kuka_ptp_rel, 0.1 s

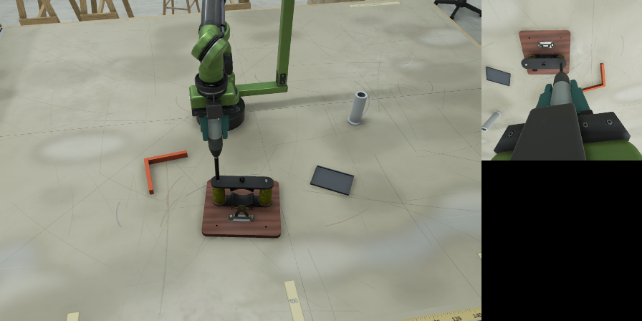R joints 1 9 -7 93 -27 94 -36, 378 -49 1024, 0 0 -100, -1 -100 0, 35. Camera 1078 -95 1652, -69 11 -72, 15 99 0

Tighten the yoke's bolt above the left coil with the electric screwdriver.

PTP_REL {A1 -0.06, A2 -0.08, A3 0.03, A4 0.10, A5 0.00, A6 -0.02, A7 0.10}
GRIP(24.8)
